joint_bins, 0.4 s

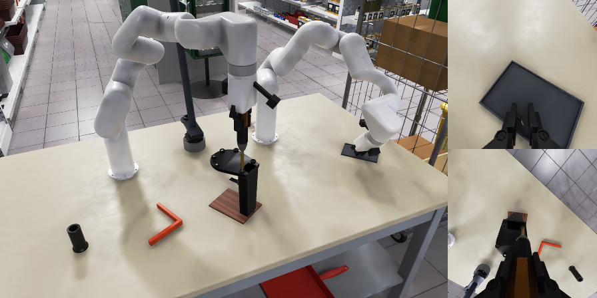R joints -102 -29 118 66 26 98 -15, 496 20 381, 0 1 -100, 62 -78 0, 30. L joints 110 -36 -139 114 -48 76 -16, 362 630 32, -55 15 -82, 27 96 0, 16. Camera 1282 -328 856, -78 29 -55, 36 93 -3

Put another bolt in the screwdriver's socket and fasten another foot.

128 128 128 128 128 128 128 58 128 128 128 128 128 129 129 16
